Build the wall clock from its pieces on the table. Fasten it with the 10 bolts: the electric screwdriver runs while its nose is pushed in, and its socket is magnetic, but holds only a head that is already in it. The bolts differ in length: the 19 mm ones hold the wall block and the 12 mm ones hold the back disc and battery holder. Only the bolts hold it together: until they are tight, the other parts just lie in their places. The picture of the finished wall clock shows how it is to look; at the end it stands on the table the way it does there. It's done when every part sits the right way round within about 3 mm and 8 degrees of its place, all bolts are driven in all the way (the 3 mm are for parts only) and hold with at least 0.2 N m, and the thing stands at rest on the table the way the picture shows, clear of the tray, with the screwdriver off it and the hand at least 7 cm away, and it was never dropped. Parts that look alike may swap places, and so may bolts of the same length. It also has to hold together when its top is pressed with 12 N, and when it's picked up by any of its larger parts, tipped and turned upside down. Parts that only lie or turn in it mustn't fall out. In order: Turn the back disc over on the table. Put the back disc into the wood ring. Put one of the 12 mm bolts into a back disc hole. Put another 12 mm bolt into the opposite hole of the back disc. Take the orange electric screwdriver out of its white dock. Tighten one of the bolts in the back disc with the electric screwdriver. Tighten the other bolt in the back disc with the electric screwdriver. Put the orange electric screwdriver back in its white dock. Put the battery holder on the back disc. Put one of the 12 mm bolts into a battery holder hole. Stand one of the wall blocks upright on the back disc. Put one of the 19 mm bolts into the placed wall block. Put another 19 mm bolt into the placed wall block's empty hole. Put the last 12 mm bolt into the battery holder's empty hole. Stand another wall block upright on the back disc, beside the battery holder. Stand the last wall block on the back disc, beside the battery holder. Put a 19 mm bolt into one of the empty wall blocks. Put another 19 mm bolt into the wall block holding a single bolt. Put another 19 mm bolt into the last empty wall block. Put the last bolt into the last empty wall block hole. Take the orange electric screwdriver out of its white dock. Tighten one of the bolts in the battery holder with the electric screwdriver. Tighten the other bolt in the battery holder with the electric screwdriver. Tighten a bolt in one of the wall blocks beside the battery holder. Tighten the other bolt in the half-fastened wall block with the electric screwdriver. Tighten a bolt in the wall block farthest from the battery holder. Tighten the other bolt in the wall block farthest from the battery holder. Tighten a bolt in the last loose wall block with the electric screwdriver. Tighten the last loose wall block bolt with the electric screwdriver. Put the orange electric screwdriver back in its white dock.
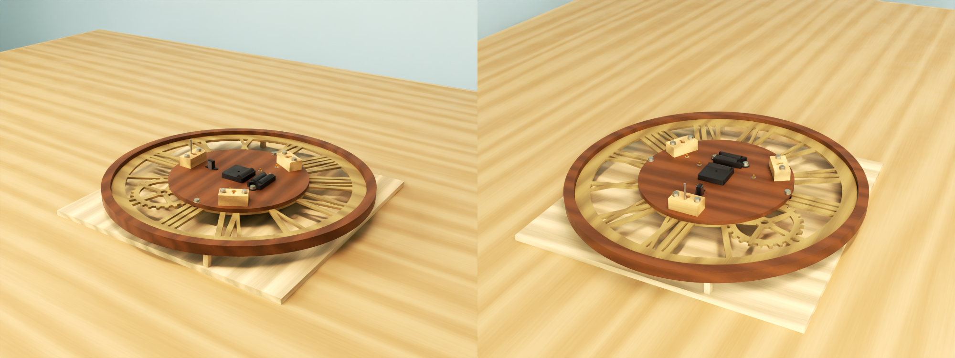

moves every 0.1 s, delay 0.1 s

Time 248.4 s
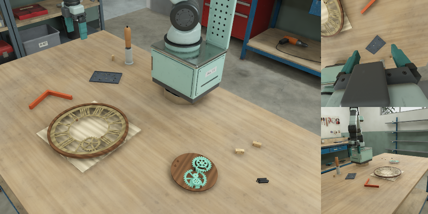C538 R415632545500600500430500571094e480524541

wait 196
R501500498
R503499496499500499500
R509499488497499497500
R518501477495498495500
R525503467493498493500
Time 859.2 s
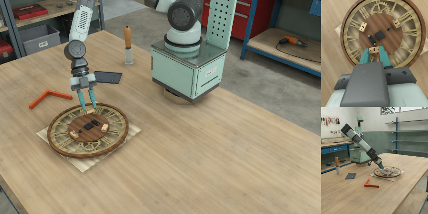C538 R434680476522583449408500461030e444575561

R489514504500505501500
R495509501500502501500
R499505500
hold
hold
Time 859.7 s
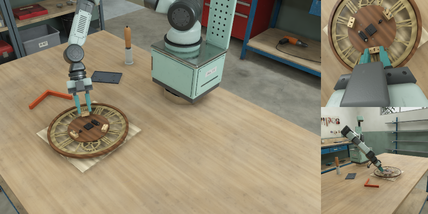C538 R429685478518583447405500467030e443579561

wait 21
R501501500
R501503500
R500505500
R500505500
R500504500
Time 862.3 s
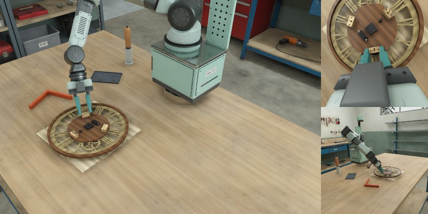C538 R430687478518583447406500467030e443580561

R500503500
R500502501
hold
hold
hold
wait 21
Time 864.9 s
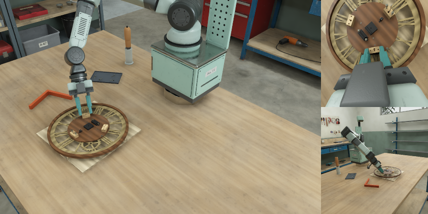C538 R430688478518583447406500467030e443581561

hold
hold
hold
hold
hold
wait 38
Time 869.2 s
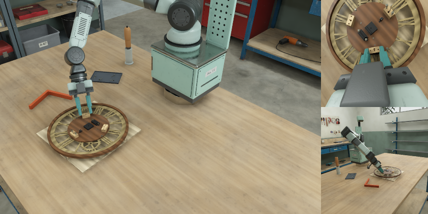C538 R430688478518583447406500467030e443581561

hold
hold
hold
hold
hold
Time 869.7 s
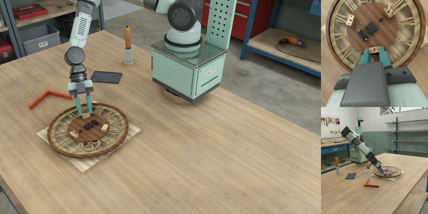C538 R430688478518583447406500467030e443581561

hold
hold
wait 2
R500501500500500500515
R500501500500500500509
hold
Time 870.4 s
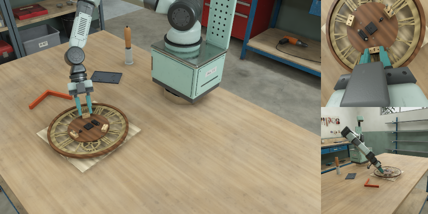C538 R430688478518583447406500467030e443581562

hold
hold
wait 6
R500499500
R500497501
R499493502501501501500
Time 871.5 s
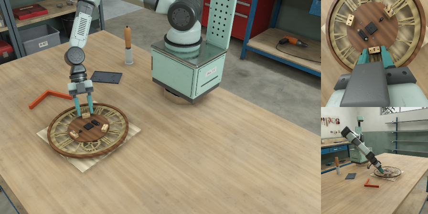C538 R430688478518583447406500467039e443581561

R498490504503502501500
R494489510506503501500
R489490516510505502479
R487494521513507503500
R486497524515508504500
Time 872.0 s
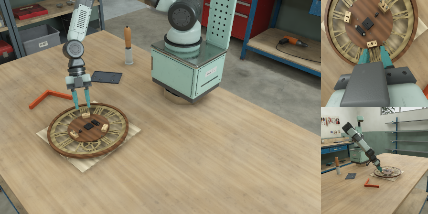C538 R426683483512589456404500473028e445571558

R487499526516508503500
R488499527516508503500
R490500527516508502500
R492501527517508501500
R493501527517509501500
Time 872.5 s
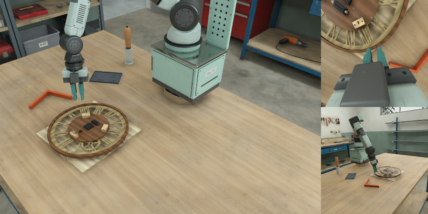C538 R419682497502598483401500489018e449557541

R494501527517509501500
R496501529517508500500
R497501529516508500500
R499501530517508499500
R501502529517508498500
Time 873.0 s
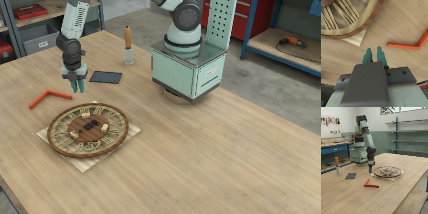C538 R417683513500599513400500505018e452553524

R502502529517509498500
R504501529516509498500
R506502529516508497500e496513486
R507502530517508496500
R509503530517508496500
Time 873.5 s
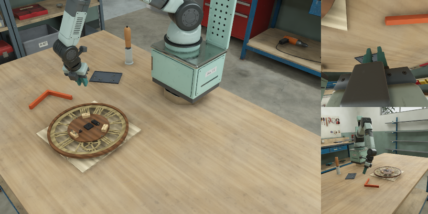C538 R418684529509590542402500521018e452558513

R510502528515508496500
R512502529515508495500
R514502529516508494500
R515503529515509494500
R516504529515509493500
